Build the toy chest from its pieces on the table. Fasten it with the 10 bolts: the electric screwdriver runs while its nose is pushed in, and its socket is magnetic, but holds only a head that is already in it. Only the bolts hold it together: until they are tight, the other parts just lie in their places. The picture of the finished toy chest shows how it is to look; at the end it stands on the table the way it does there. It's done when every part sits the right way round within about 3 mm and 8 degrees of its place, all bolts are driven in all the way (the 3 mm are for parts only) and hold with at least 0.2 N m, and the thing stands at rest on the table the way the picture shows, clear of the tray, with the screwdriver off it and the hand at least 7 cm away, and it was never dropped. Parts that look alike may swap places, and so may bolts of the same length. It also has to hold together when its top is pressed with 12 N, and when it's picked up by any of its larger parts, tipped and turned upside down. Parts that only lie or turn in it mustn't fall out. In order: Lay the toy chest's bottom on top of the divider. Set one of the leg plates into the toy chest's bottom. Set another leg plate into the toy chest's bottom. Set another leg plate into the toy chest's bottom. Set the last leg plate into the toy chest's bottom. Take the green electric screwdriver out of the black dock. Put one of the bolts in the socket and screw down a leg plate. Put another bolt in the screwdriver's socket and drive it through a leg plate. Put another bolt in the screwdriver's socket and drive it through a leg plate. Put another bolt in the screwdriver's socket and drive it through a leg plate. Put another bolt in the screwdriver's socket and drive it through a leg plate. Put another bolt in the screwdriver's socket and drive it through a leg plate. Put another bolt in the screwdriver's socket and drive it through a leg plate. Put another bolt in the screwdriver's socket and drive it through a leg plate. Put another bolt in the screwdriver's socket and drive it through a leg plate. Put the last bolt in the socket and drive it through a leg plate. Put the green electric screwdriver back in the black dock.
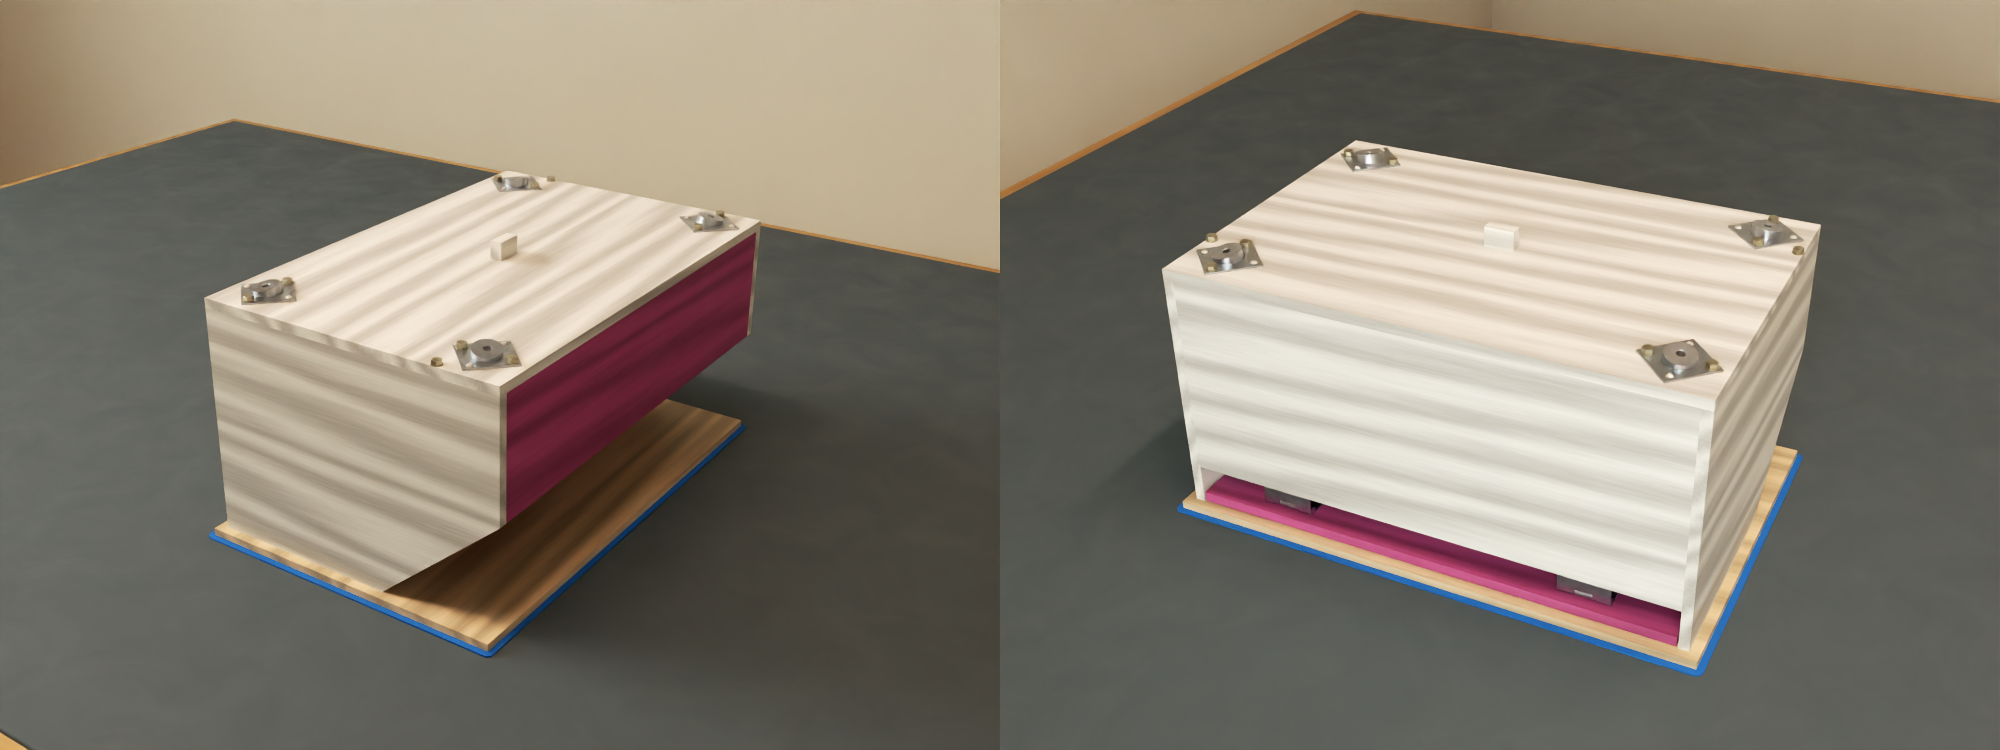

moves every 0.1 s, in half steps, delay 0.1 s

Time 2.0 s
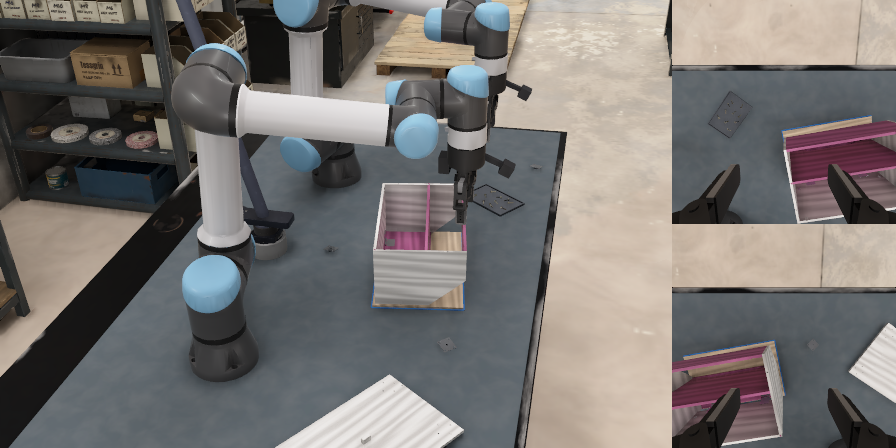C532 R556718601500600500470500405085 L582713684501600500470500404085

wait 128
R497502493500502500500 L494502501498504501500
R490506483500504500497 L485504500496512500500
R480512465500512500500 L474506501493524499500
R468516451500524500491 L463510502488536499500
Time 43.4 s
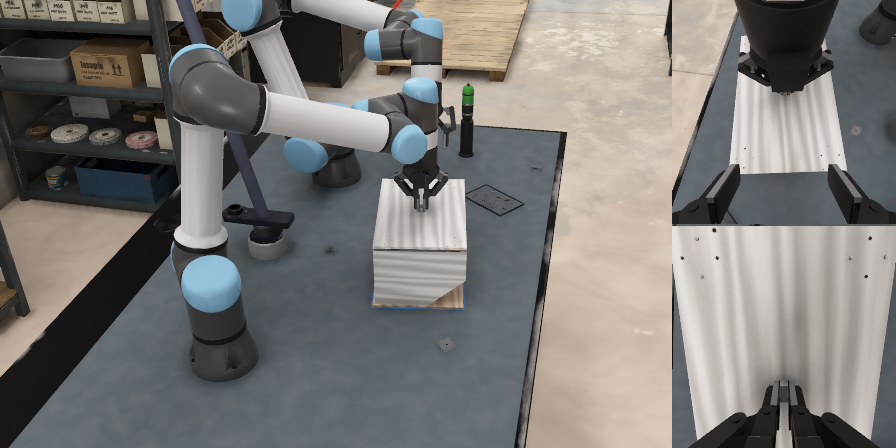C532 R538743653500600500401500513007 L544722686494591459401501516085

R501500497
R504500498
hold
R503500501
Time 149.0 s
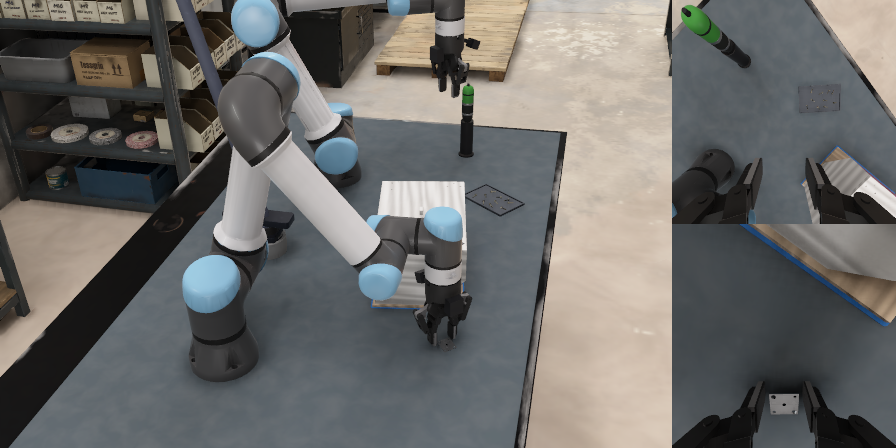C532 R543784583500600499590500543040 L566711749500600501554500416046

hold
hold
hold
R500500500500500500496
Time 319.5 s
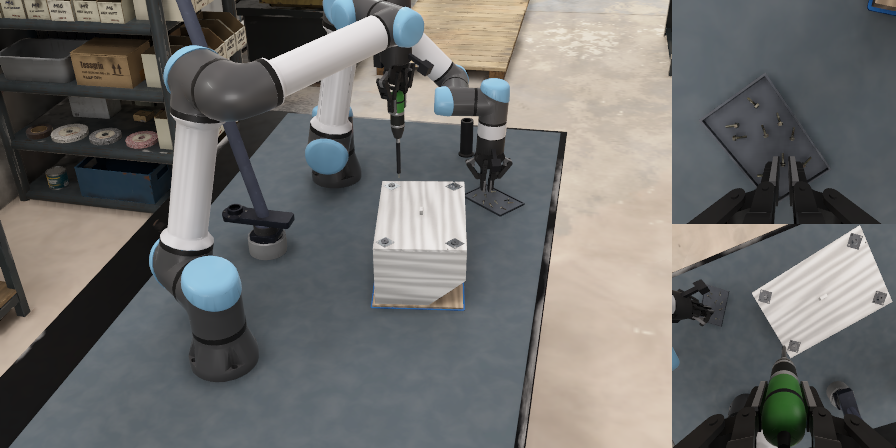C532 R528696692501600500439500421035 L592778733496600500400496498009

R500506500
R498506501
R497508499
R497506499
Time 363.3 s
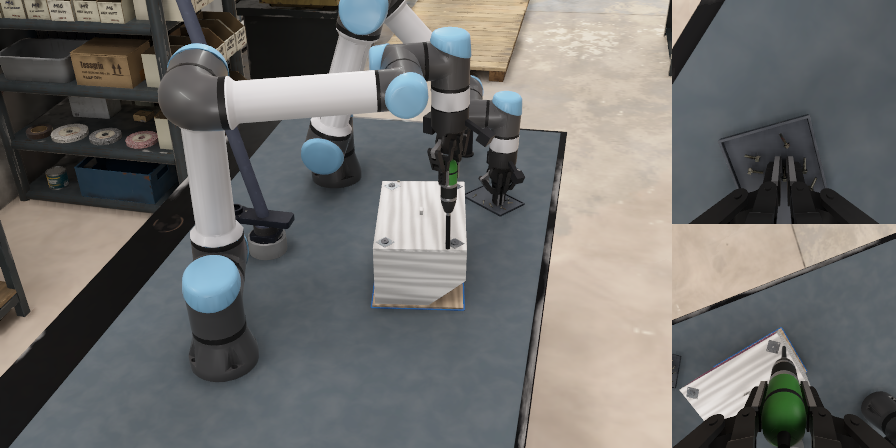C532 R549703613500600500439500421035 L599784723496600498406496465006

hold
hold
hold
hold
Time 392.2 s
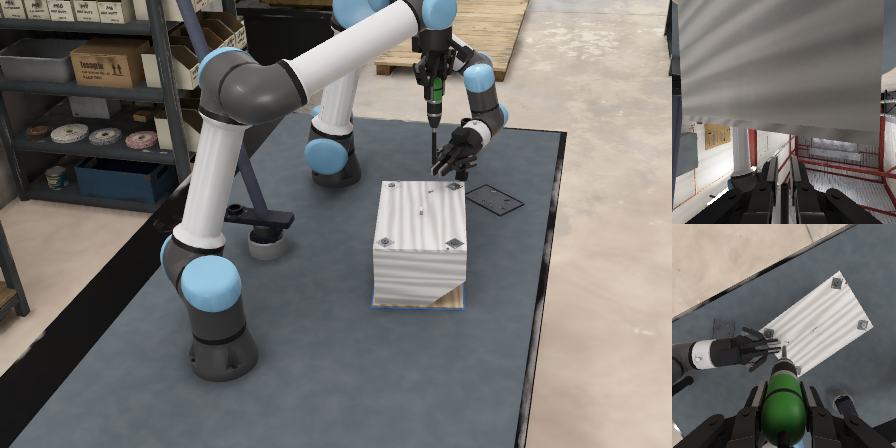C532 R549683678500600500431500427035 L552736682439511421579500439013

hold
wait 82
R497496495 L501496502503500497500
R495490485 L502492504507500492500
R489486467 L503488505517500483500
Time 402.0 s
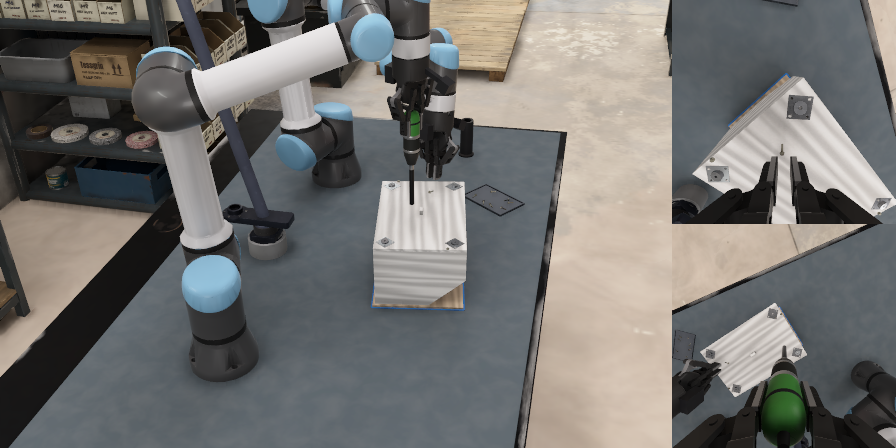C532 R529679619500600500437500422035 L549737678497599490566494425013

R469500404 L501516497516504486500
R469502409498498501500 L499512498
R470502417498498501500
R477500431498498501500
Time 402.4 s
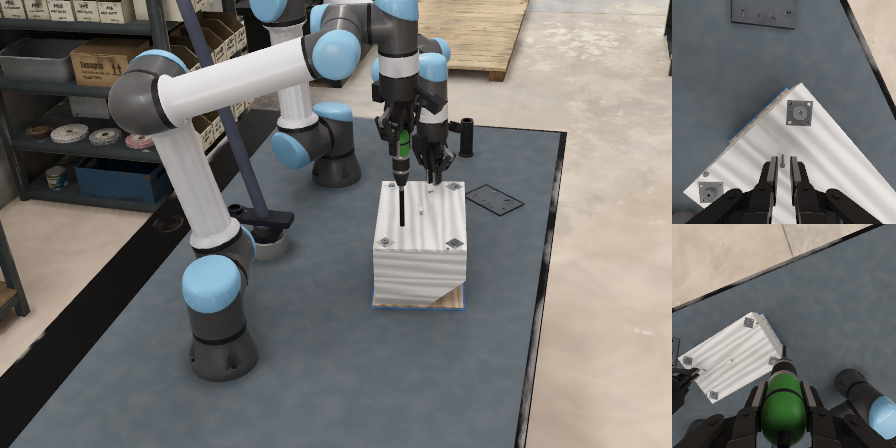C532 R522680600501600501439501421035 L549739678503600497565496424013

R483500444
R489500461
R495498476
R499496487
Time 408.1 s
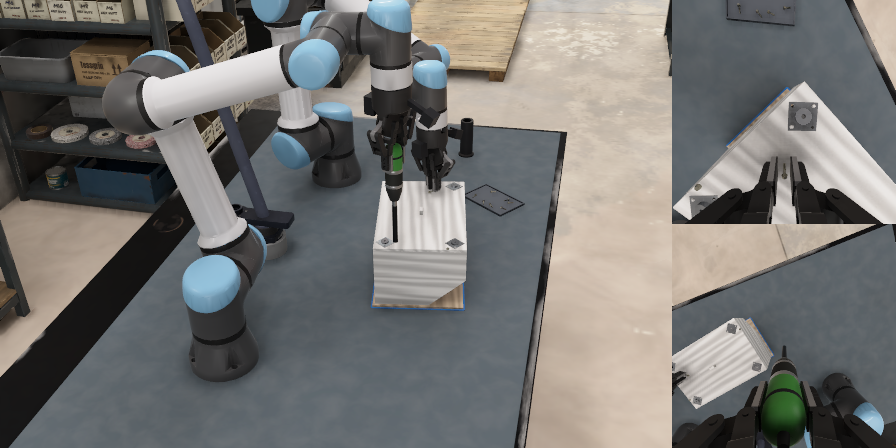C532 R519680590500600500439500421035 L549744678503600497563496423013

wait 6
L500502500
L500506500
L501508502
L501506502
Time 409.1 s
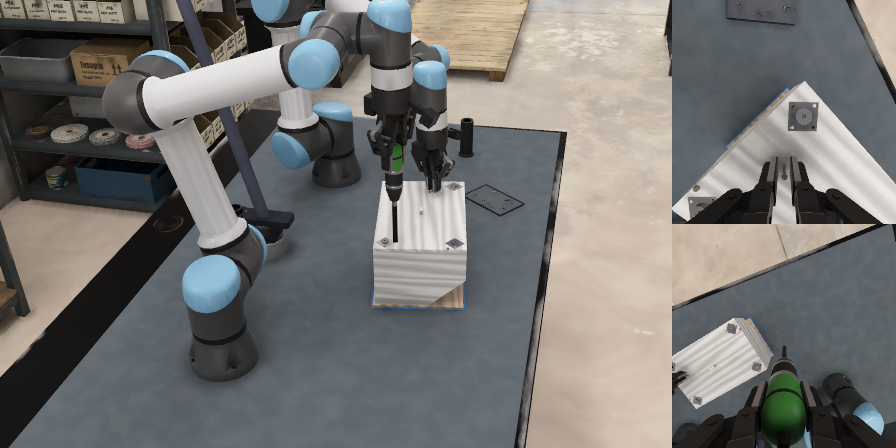C532 R519680590500600500439500421035 L549745678503600497563496423013

L500500500
hold
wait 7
L500500500500500500495
hold
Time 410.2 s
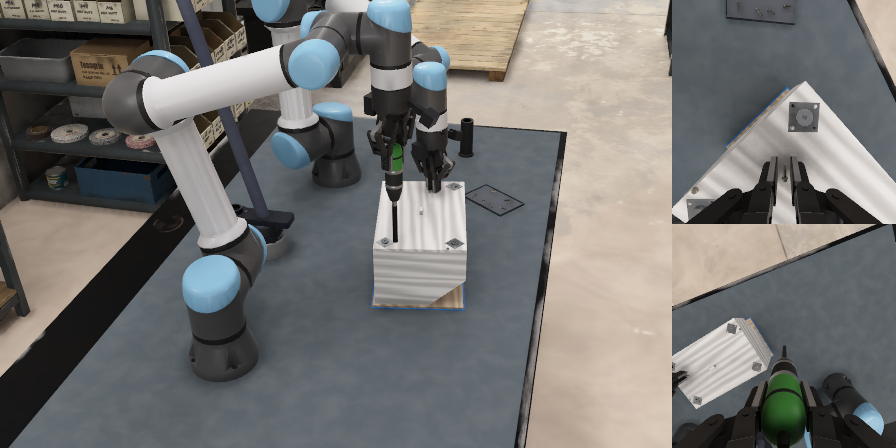C532 R519680590500600500439500421035 L549745678503600497563496423006

L502500499
hold
L500498500
hold
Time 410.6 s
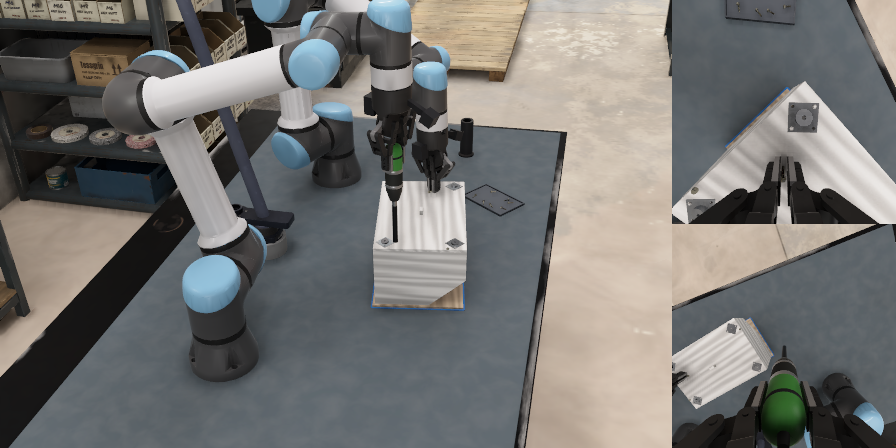C532 R519680590500600500439500421035 L549744678503600497563496423006

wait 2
L500502500
hold
L500502500
L500502500
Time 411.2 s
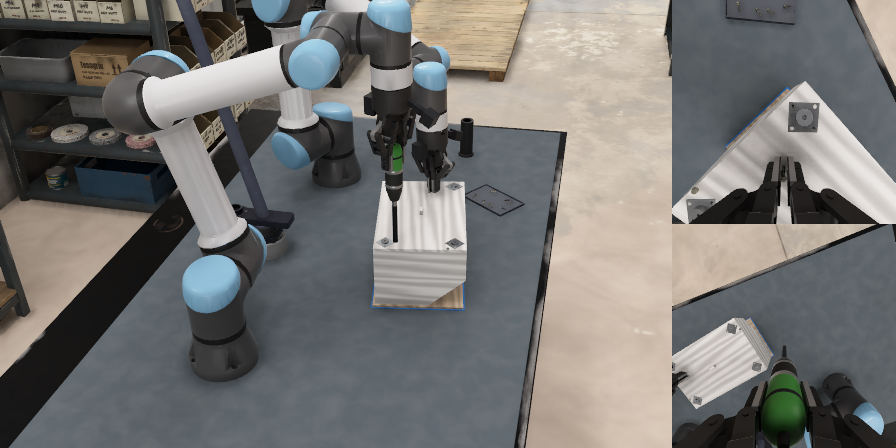C532 R519680590500600500439500421035 L549745678503600497563496423006

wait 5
L500502500500500500494
hold
hold
hold
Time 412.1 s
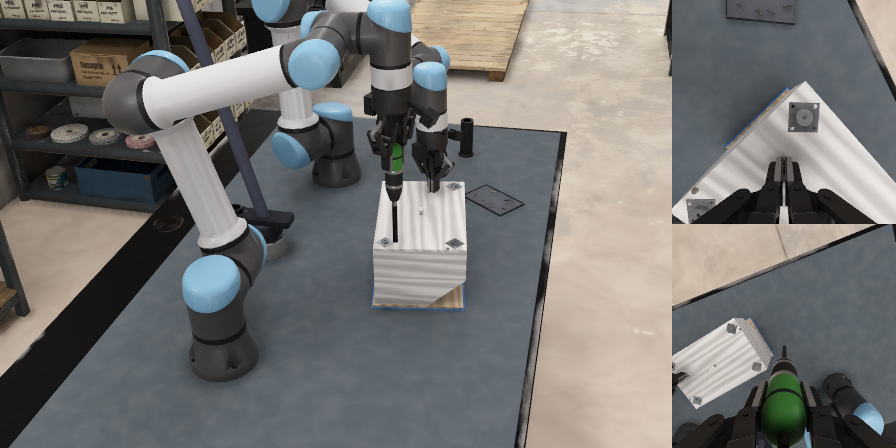C532 R519680590500600500439500421035 L549745678503600497563496423002

hold
hold
hold
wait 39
R501496502 L500500500498500501500
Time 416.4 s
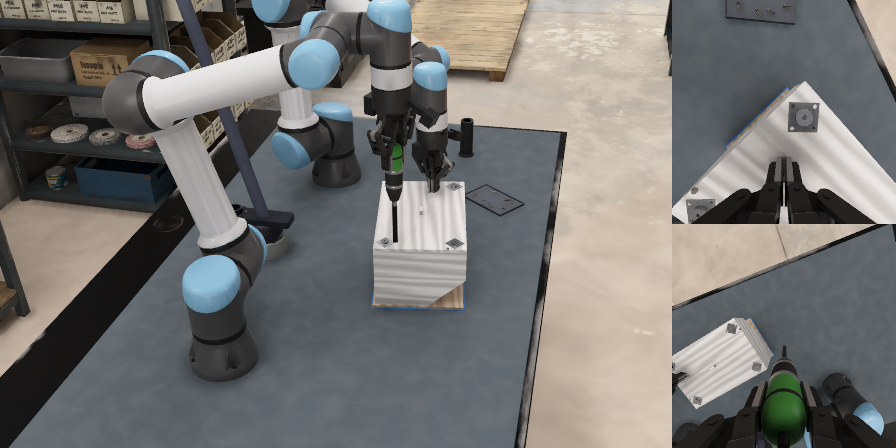C532 R519680590500600500439500421035 L549745678503600497563496423002

R502492510 L500492500494498505500
R507488521 L501482502487498510500
R514484540500496500500 L503472503474496521500
R519484555500492500500 L504464505464494532500
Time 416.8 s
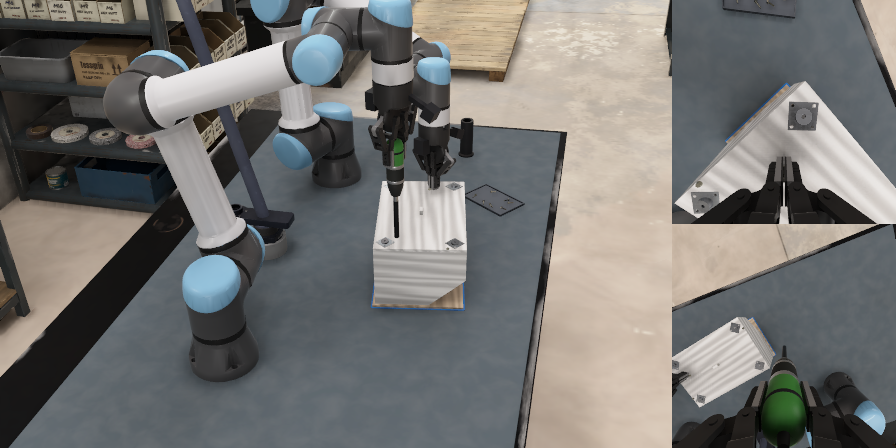C532 R521678595500600500440500420035 L549741678495599487565493425002

R521486570500488500500 L506460508453492542500
R524490579502484499500 L509464515448492549500
R526496585502480499500 L517474523444492555500
R527500587502478499500 L523484525442492556500
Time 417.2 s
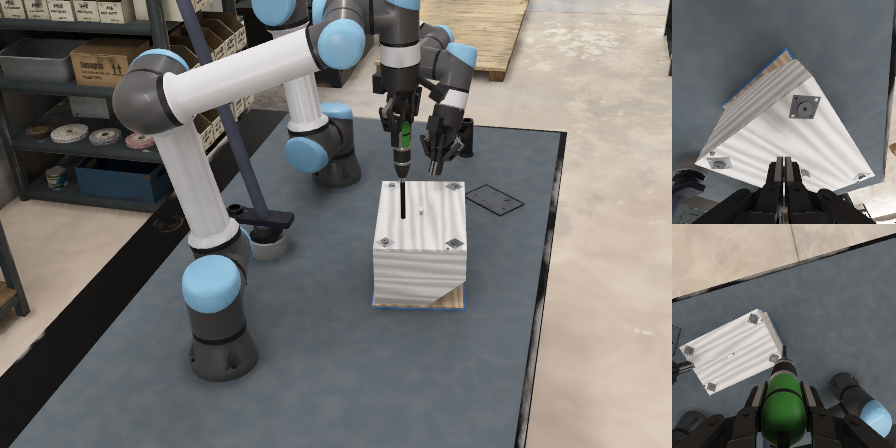C532 R526676611501600500449500414035 L551734682466581452572490432002

R529504586501478502500 L522498523445492557500
R530504588501476502500 L517508518447494558500
R528508588502476499500 L510514507448498555500
R525508588502478499500 L499514494456500547500
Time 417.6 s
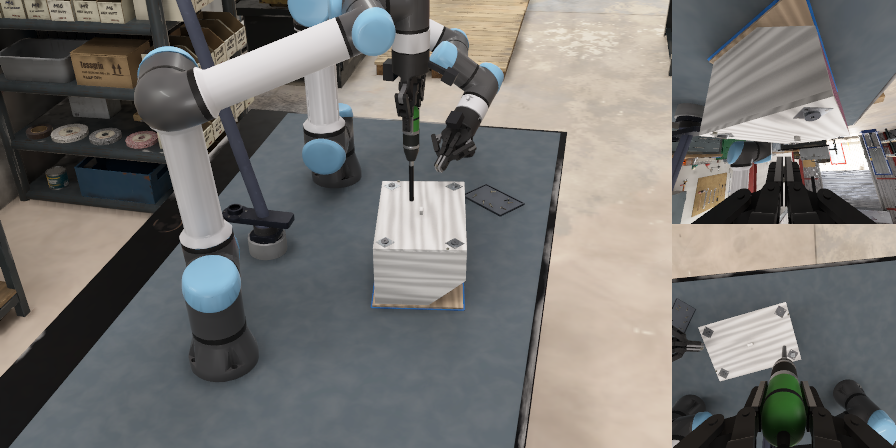C532 R532677630500600499465499406035 L554735685445539426579494438002

R528508588502478499500 L491512485465500538500
R531508589503478501500 L488508479476500529500
R530506588502478499500 L487504482486500517500
R528508584502478499500 L491502486
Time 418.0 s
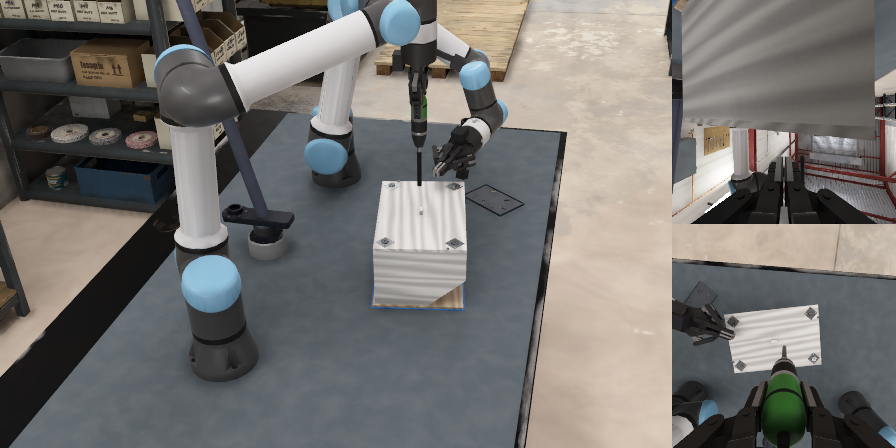C532 R538679650500600499481500402035 L551737681440512421579500439001

R527508582502478499500
R526512580501482502500 L497500499
R523514573500486500500 L498500501
R520514561502490499500
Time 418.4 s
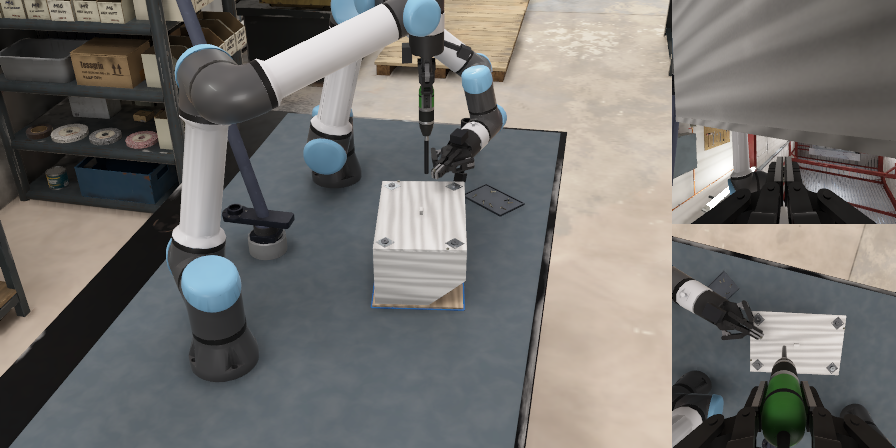C532 R544682667500600499495499400035 L551737681440511421579500439002

R515512546502494499500
R510510531
R505506520
R503502512
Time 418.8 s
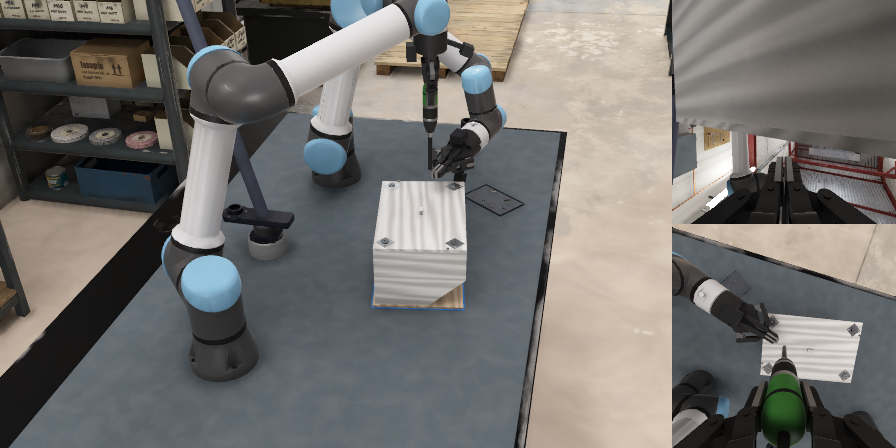C532 R546684675500600500497500400035 L551737681440511421579500439002

hold
hold
hold
hold
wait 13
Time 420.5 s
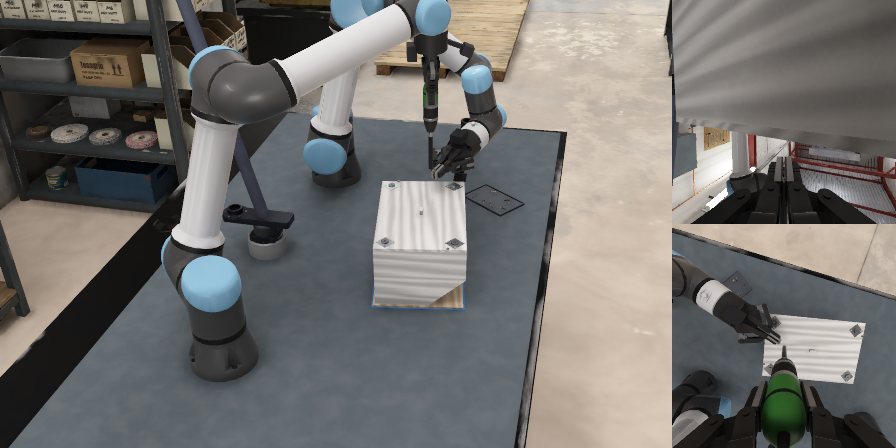C532 R546684675500600500497500400035 L551737681440511421579500439002

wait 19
R503500501
R505500506
R510502511
R512504516
R512506516
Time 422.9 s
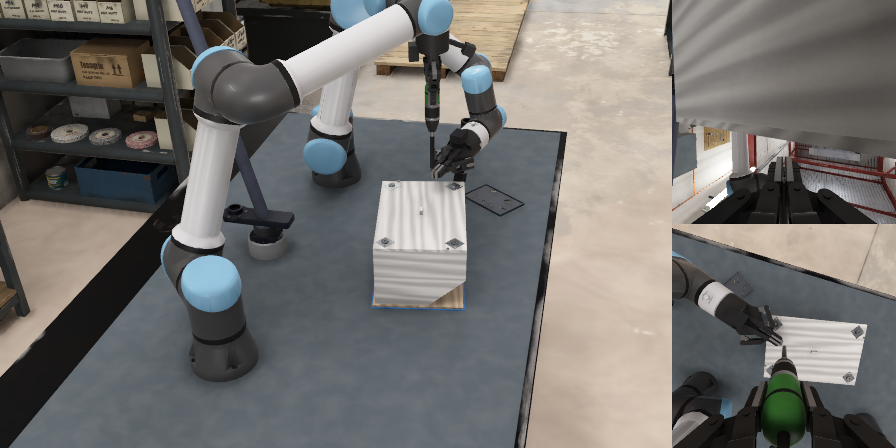C532 R548685677500600500497500400035 L551737681440511421579500439002

R506506508
R501502502 L500498500
hold
hold
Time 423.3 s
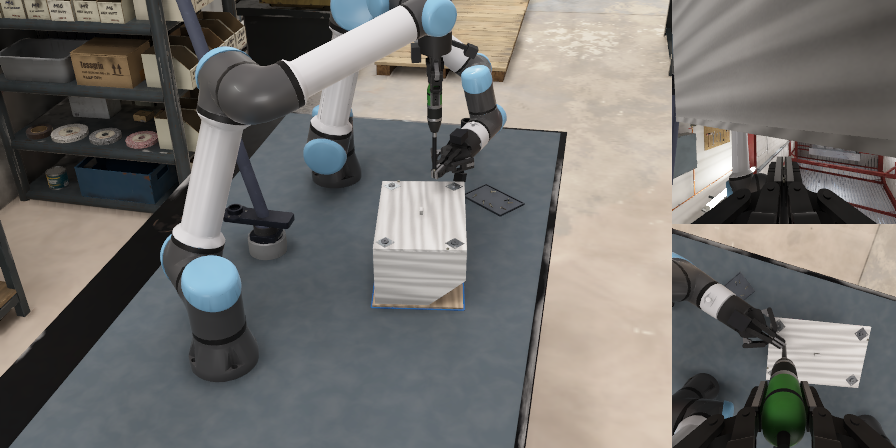C532 R549686679500600500497500400035 L551737681440511421579500439002

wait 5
R500502500
R501504502500502500500
R501504502500514500500
R500502500500530500500
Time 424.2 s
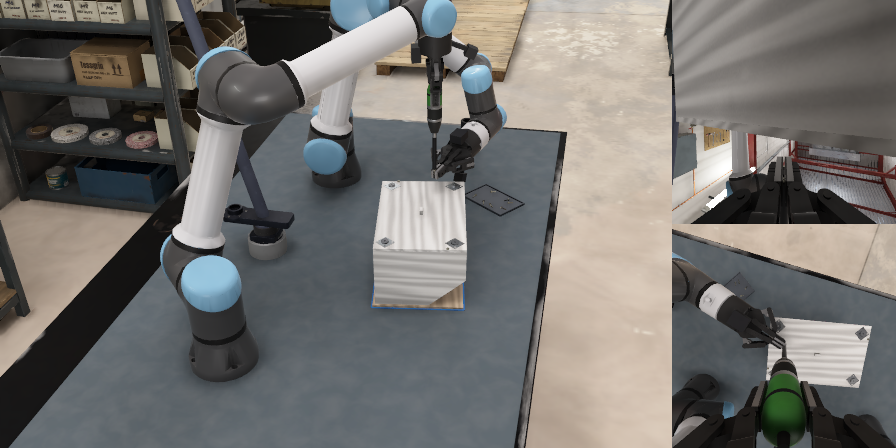C532 R549687679500600500493500400035 L551737681440512421579500439002

R500502500502538499500 L500498500498500501500
R500500500500538500500
R501498502500538500500
R500500500500538500500
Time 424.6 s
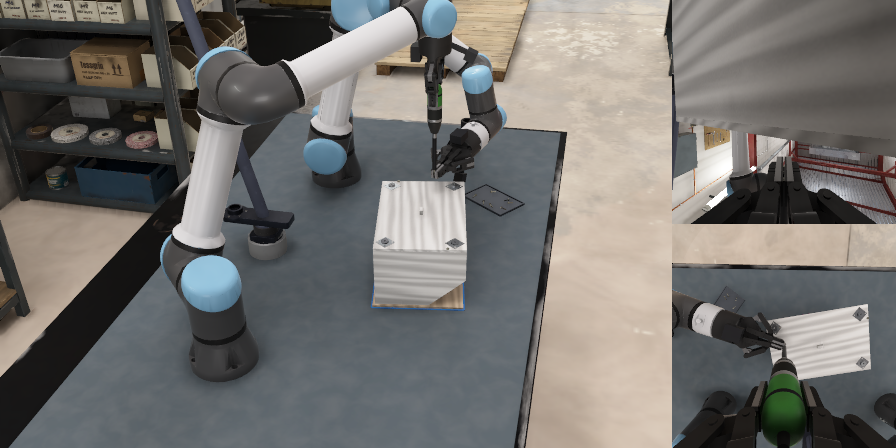C532 R549687679500600500465500406035 L551737681440511421579500439001

R500500500500538500500
R500500500500538500500 L500500500
R500500500500540500500
R502500499500538500500
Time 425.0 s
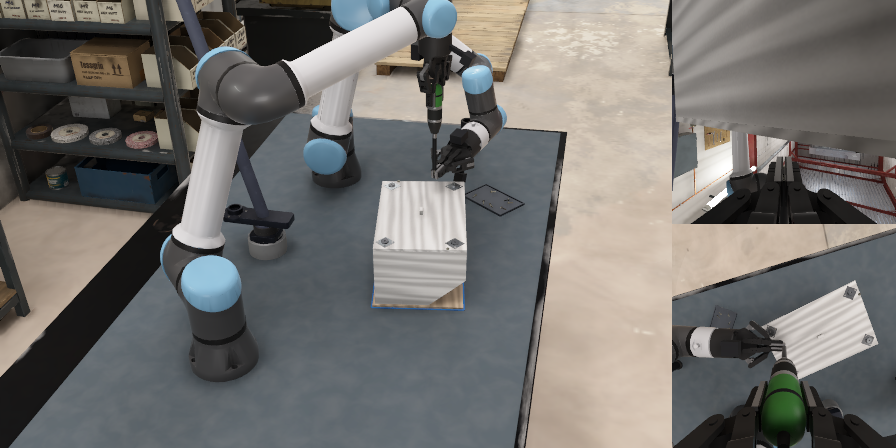C532 R549687679500600500439500421035 L551737681440511421579500439002

R501500502500538500500
R501500502500538500500
R500500500502538499500
R500500500502538499500
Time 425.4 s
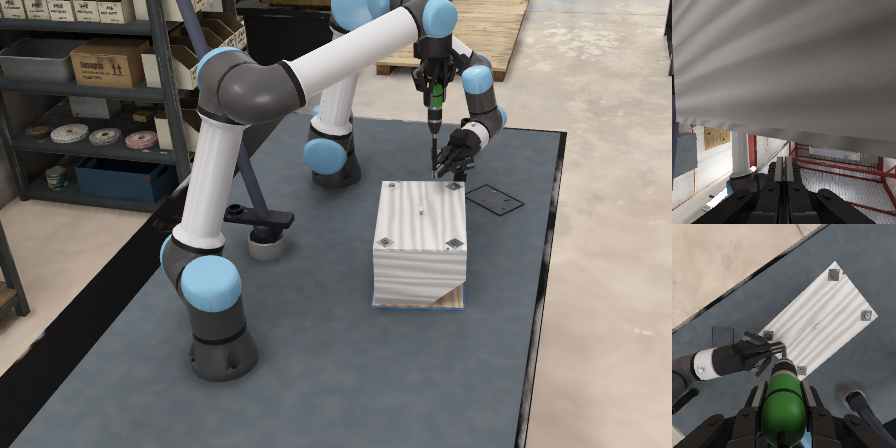C532 R549687679500600500419500442035 L551737681440511421579500439002

R500500500500538500500
R500502500500538500500
R499500498502538499500
R500500500500536500500
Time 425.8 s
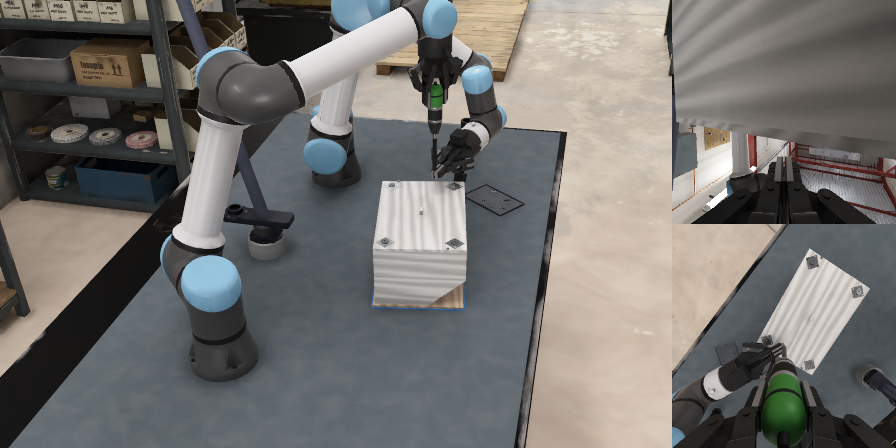C532 R549687679501600500405501467035 L551737681440511421579500439001

R500500500500516500500
R500500500500494500500
R500500500500494500500
R501500502500504500500
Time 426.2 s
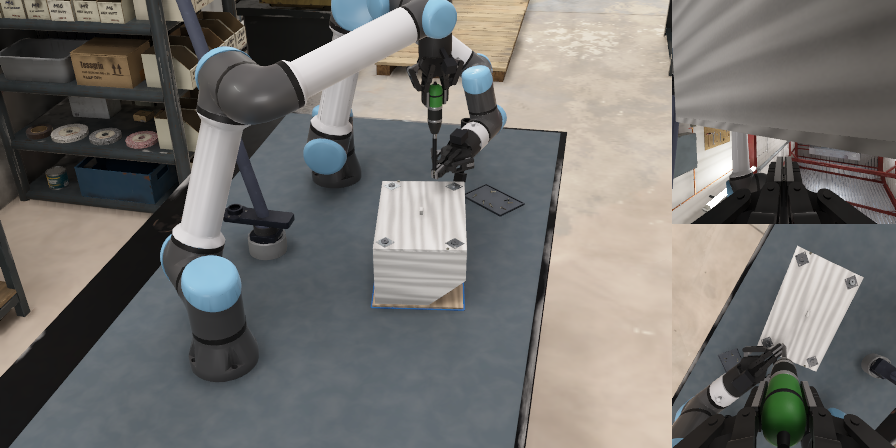C532 R549687679500600500404500472035 L551737681440511421579500439002

R500500500500504500500
R500500500500496500500
hold
hold
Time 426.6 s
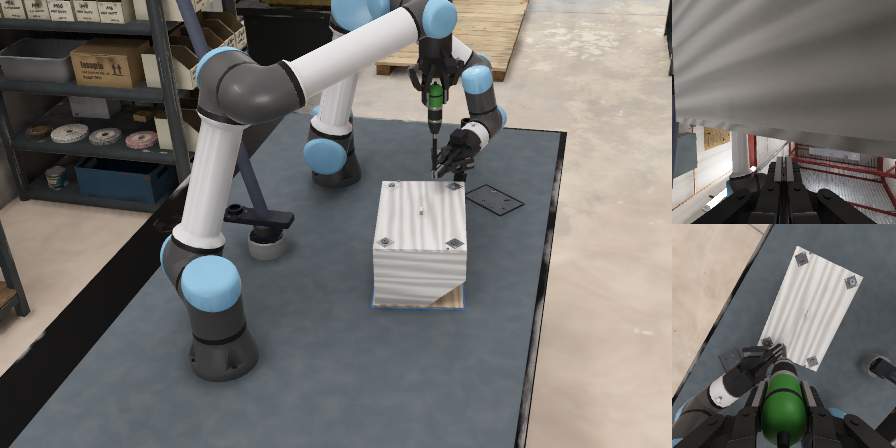C532 R549687679500600500404500472035 L551737681440511421579500439002

hold
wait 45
L500500500500500500514
L500500500500500500507
hold
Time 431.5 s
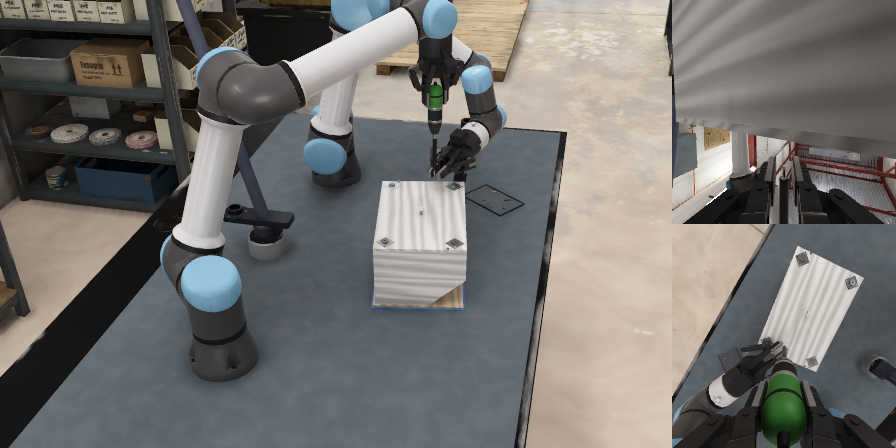C532 R549688679500600500404500472035 L551737681440511421579500439016

R500498500
hold
R500494500 L505500506498502496500
R500488500 L511500515497502488500
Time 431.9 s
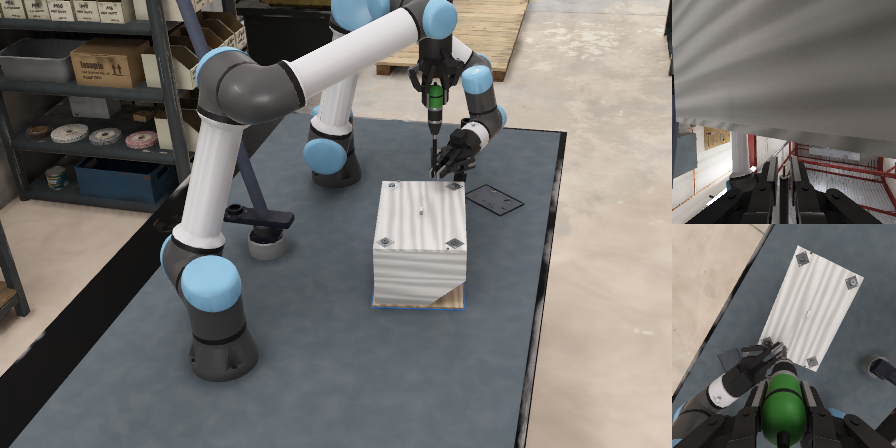C532 R549687679500600500404500472035 L551737681439511421579499439013

R500482500 L520502524493504475500
R500478500 L525502530489508463500
R500478500 L531504534484512448500
R502482499500498500500 L532506536481516436500
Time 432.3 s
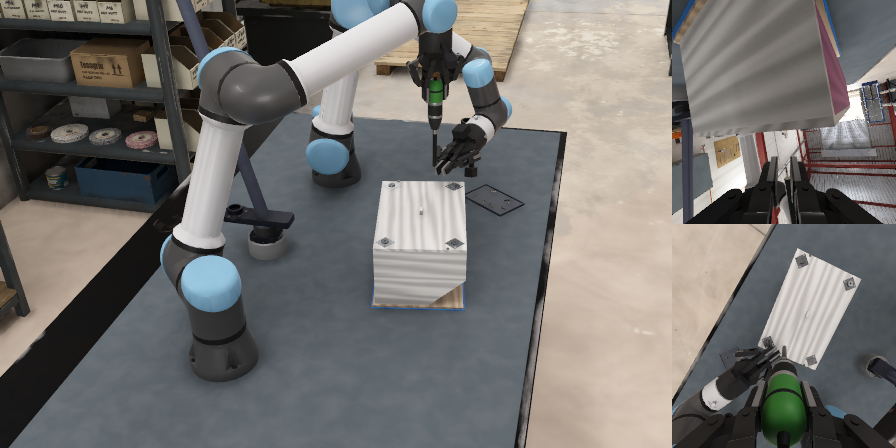C532 R549684679500600500404500472035 L557737687440521423572473436013

R507492501500492500500 L531510534480520432500
R513504500500484500500 L530512532480522428503
R524516500500470500500 L530514530481526430500
R532524498500456500500 L530516530481530431496
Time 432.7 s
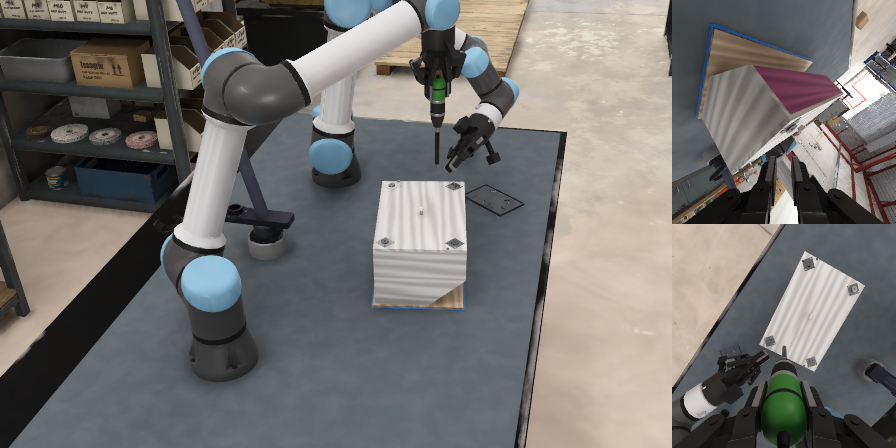C532 R552684679501600500409501460035 L563740695443540428536434434016

R539534498500446500500 L530518530482534433500
R536538497500444500500 L530518530484538432500
R528534498500452500500 L531518528485540434500
R520530500500464500500 L532518527486542436500
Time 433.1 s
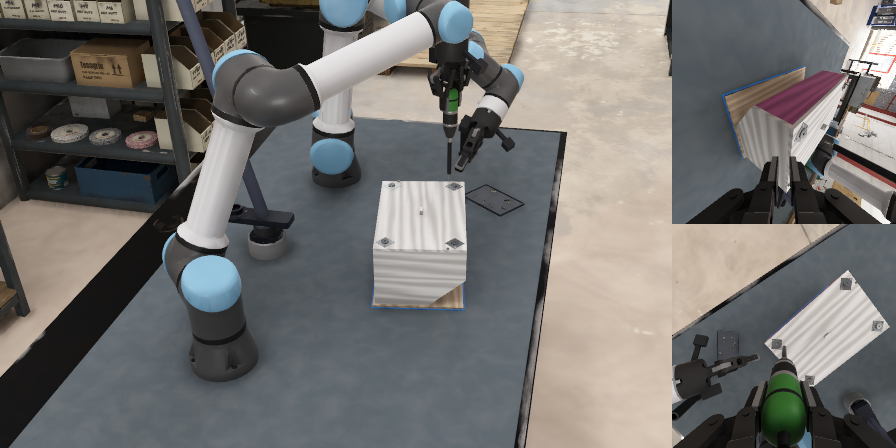C532 R560692678500600500431500428035 L570744701449558437481420443012

R509520500500478500500 L532520527487546440500
R504510500502490499500 L534522526487550440500
L532524527489552443500
R500498500 L531524525492554444500
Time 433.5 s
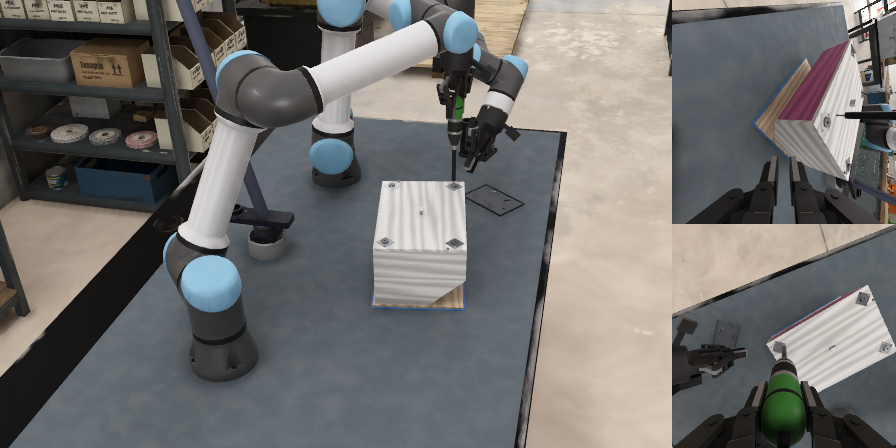C532 R561695678500600501439501421035 L577748707456573447432435467012

L531524525493556446500
L529524524494558450503
L531526523497560451500
L531526523499562454497
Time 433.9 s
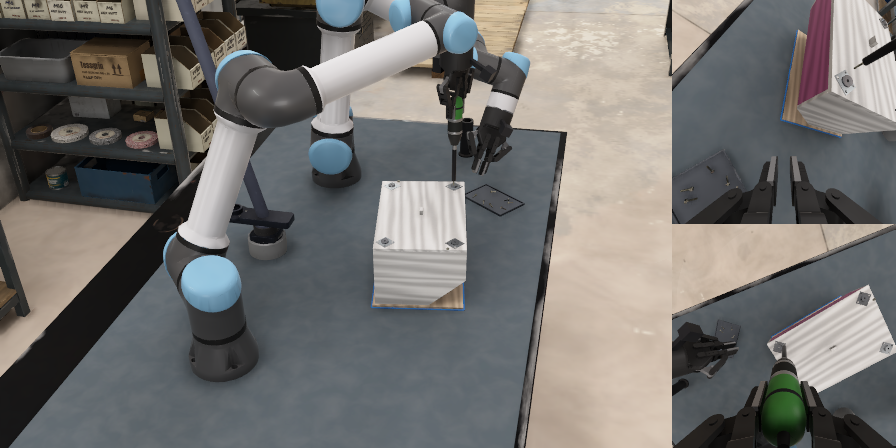C532 R561695678500600501439501421035 L584754712466585460406465505015

L531526523500566458500
L531528523503566459500
R500498500500498500500 L529528524504568461500
L528528522505568464500
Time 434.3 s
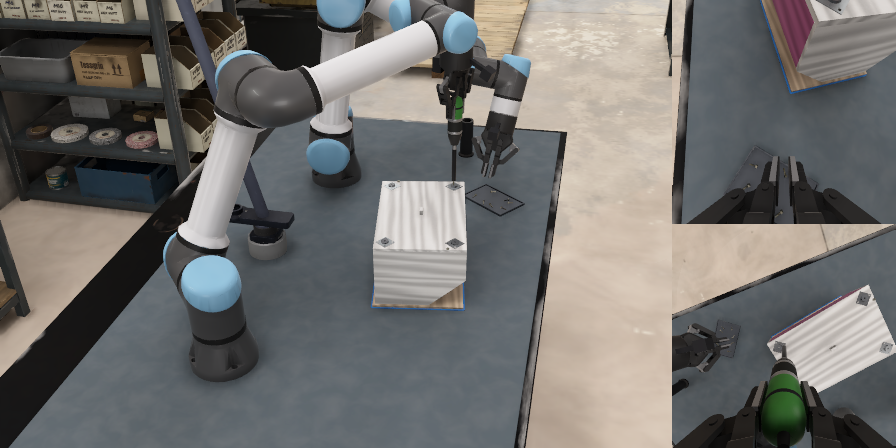C532 R561695678500600501439501421035 L591759718477594475414493551009

L528530522509570467500
L527532520511572471500
L526532519512572474500
L524534519514570478500
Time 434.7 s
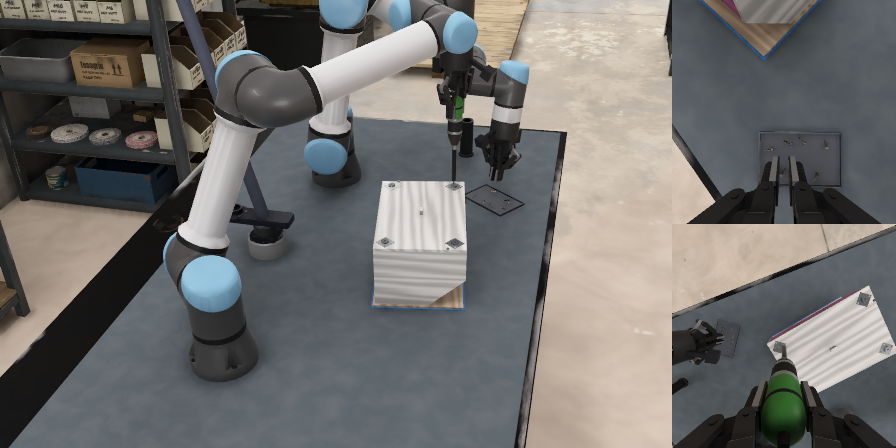C532 R561695678500600501439501420035 L597766723489599491452503588009

L522538519513564481500
L518542516513554485500
L515540513510538489500
L511536508507524492500
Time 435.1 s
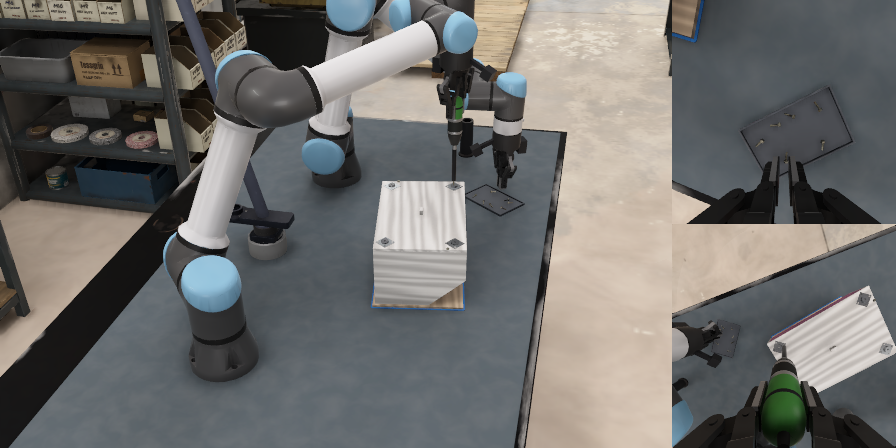C532 R561695678500600501439501420035 L602774726498600503490497599009

L506526504505512496500
L503518501
hold
L500504500
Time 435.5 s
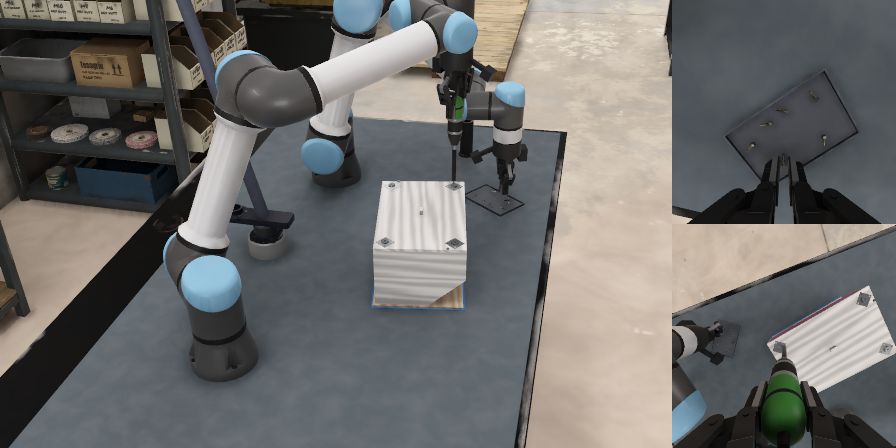C532 R561695678500600501439501420035 L603778727500600505496495600009

hold
hold
hold
hold
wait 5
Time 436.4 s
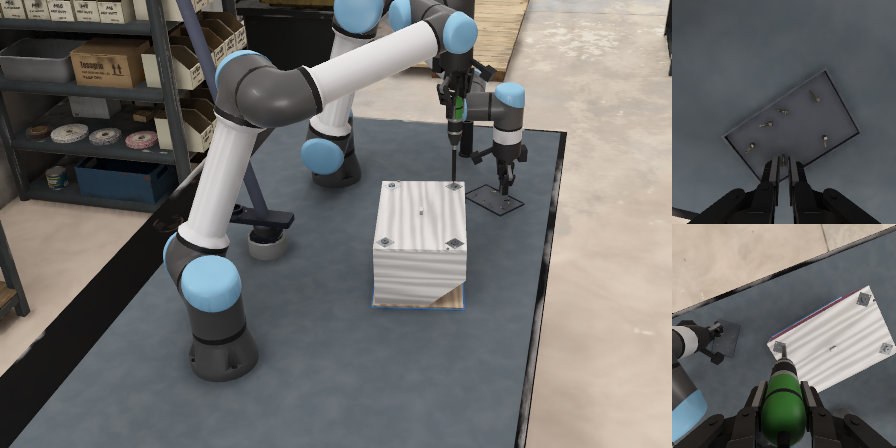C532 R561695678500600501439501420035 L603778727500600505495495600009

hold
hold
hold
hold
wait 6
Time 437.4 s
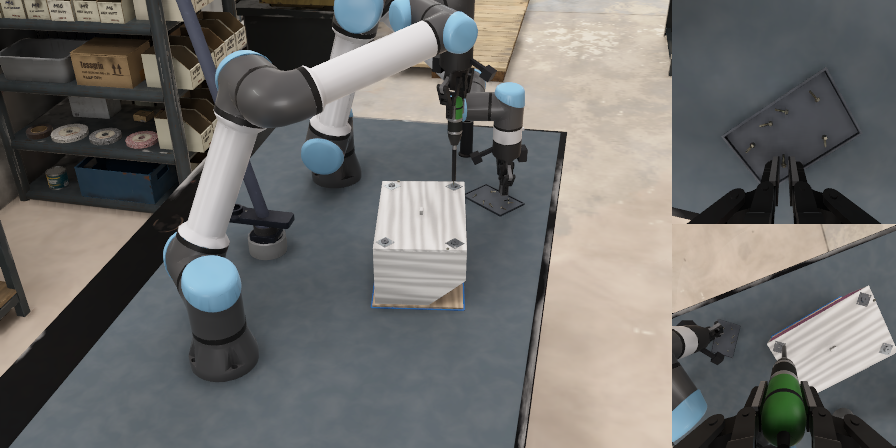C532 R561695678500600501439501420035 L603778727500600505495495600009

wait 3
R500500500
R500504500
R502506499
R502508499
R500508500
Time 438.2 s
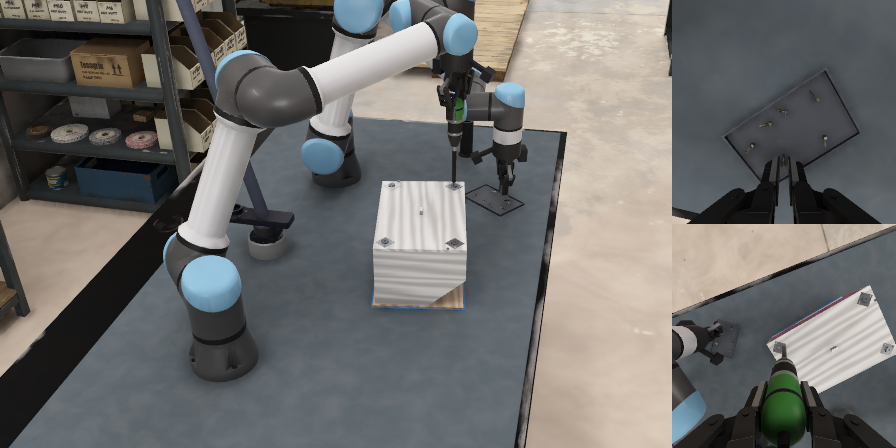C532 R561697678500600501439501420035 L603778727500600505495495600009

R500506500
R500502500
R500504500
R500504500
